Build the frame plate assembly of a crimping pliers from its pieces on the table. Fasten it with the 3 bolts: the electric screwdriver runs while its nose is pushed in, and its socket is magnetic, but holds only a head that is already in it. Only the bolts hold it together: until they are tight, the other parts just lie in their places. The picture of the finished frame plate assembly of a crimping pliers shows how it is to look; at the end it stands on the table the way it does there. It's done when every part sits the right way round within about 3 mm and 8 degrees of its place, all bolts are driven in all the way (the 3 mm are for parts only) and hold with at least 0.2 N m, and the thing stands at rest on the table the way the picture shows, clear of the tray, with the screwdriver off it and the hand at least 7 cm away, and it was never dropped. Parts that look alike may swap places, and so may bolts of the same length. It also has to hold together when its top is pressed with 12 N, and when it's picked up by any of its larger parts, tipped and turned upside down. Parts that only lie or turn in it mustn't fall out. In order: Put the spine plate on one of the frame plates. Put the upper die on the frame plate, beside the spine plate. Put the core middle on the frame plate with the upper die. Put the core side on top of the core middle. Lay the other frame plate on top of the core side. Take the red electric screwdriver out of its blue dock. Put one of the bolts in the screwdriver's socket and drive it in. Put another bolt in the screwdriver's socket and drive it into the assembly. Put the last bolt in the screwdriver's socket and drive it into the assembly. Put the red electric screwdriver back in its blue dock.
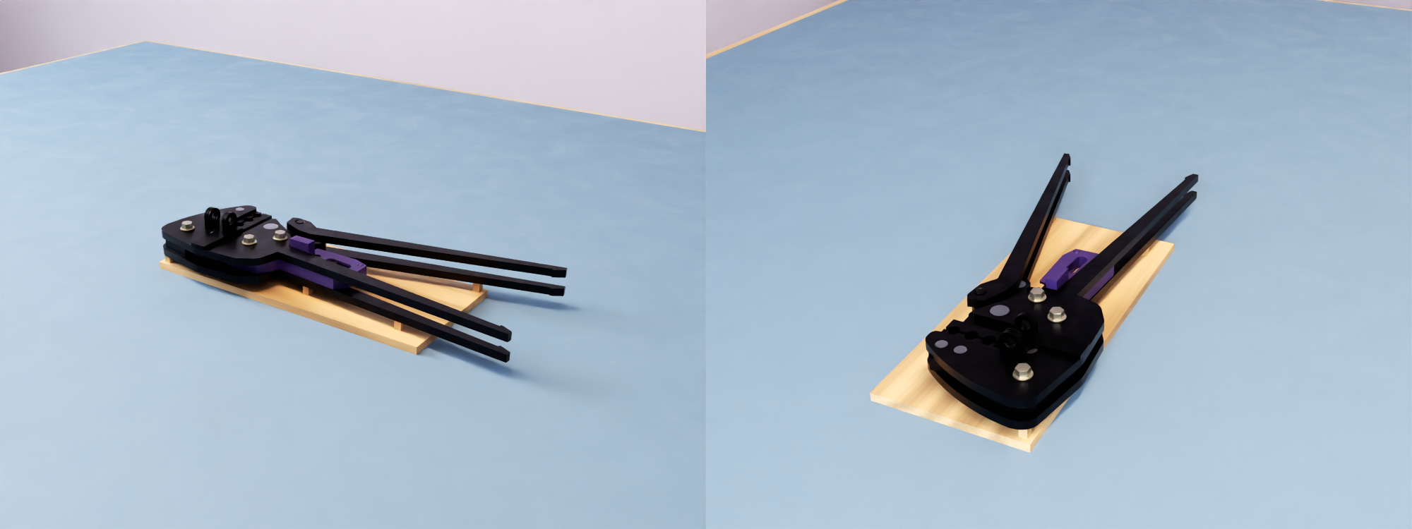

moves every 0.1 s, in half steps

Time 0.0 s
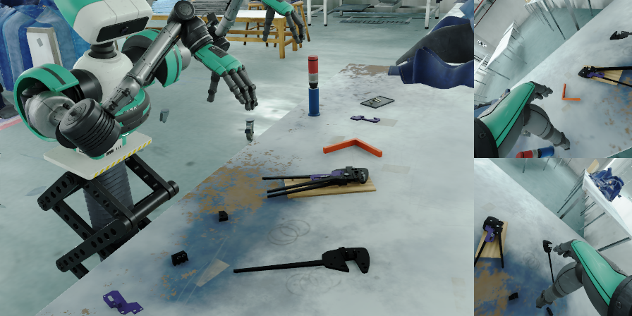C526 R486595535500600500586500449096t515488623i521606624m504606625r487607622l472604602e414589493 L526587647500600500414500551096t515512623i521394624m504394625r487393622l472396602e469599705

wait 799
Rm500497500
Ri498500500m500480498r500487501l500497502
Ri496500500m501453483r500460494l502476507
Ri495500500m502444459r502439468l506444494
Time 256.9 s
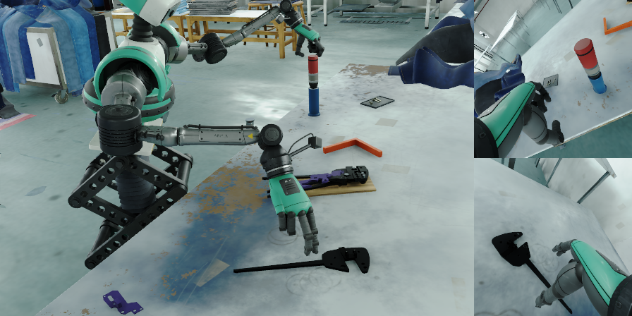C526 R518657481499600501533501406096t516488623i523605624m506603625r490540566l479539559e425598509 L560631747499600502412498547027t516482607i516424607m506456574r490460566l479461560e465613745

hold
hold
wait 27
R498498502500498500500t500505501i500495501m500497500
R489490511500490500500t500508502i500494502m500498500
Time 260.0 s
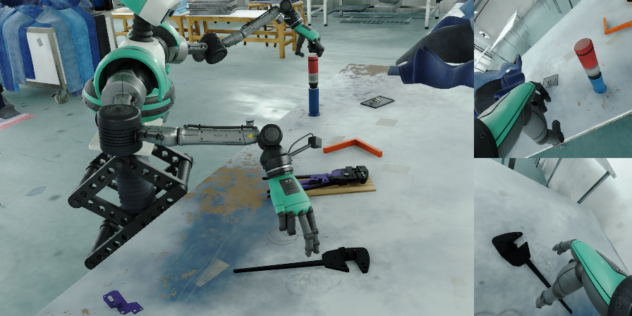C526 R518657481499600501534501406096t515489623i524605624m506605625r490540566l479539559e425597509 L560631747499600502412498547027t516482607i516424607m506456574r490460566l479461560e465613745

R477482524500480500500t500511503i499493502m500496501r500501498l500500498
R465472540500466498500t500501500i500499500m500498500r500501500l500500501
R457468555500452498500r500500501l500500501
R456466563502444498500t500496499l500500501
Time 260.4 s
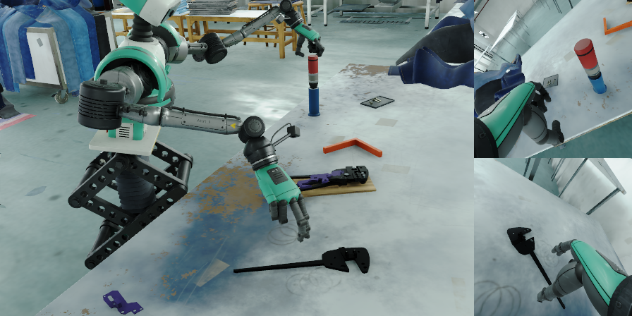C526 R512652489500600500555500417091t515495625i524600625m506602625r490541566l479539560e415580510 L560631747499600502412498547027t516482607i516424607m506456574r490460566l479461560e465613745

R464468566502438500500t500501500i500498500m500497500
R474472566502434500500t500508500i500491500m500492500
R481480564502434498500t500512500i500487500m500488500
R487484563502434498500t500510500i500488500m500488500
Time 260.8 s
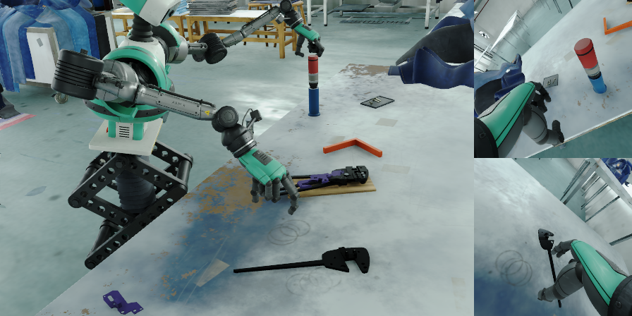C526 R506647503500600501587501450077t515501625i524592625m506594625r490540566l479539560e405566515 L560631748499600502412498547027t516482607i516424607m506456574r490460566l479461560e465613745

R493484564502434498500t500510500i500488500m500488500
R497486564502434498500t500511500i500489500m500488500
R499488564502434498500t500510500i500495500m500495500
R503490563502434498500t500503500i500496500m500495500
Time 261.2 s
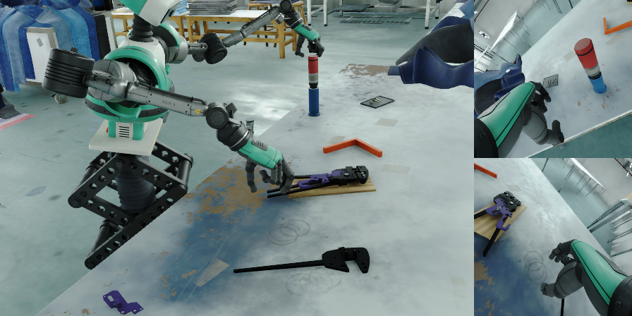C526 R504644517500600502600500496051t515513625i524579625m506580625r490540566l479539560e401567515 L560631747499600502412498547027t516482607i516424607m506456574r490460566l479461560e465613745

R509492559502434498500t500502500
R516496556502434498500t500502500r500500499
R518498554502434498500t500513498i499493499m500494499r500500497l500500498
R522498555500434498500t501523495i499489498m500489497l501500497
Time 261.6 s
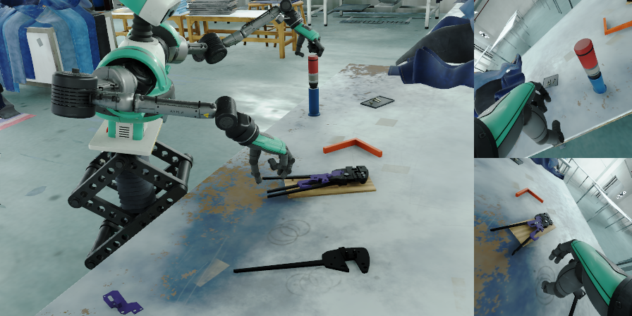C526 R507643529500600503591499543043t515518624i524576625m506577625r490540565l479539559e404578511 L560631747499600502412498547027t516482607i516424607m506456574r490460566l479461560e465613745

R526498555500434498500t500498500i500502500m501500500r500500501l500500501
R530502554502434498500r500500502l500500502
R532506552502436498500
R536508552500436498500
